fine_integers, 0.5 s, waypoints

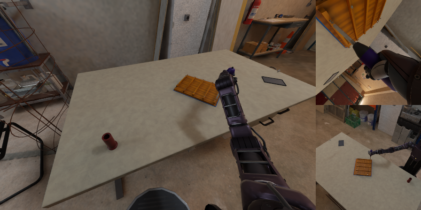R 626 -478 178, 23 -96 -17, 94 26 -21, 0, tips 13 44 99, 19 47 102, 4 29 99, -10 41 102, -22 38 89. Base. Head -5 45. Camera 132 -10 513, 70 -6 -71, -9 -100 0
62617,-47797,17808,10012,15910,-11098,0,1336,4439,9921,1873,4707,10238,427,2949,9891,-1025,4117,10220,-2188,3821,8940,0,0,0,-909,7938

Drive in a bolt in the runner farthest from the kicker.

62635,-47598,17208,10058,15857,-11015,0,1976,6285,8840,1652,2879,9270,451,2771,9756,-1026,4205,10221,-2077,3716,8875,1,-8,-1,-1027,7916
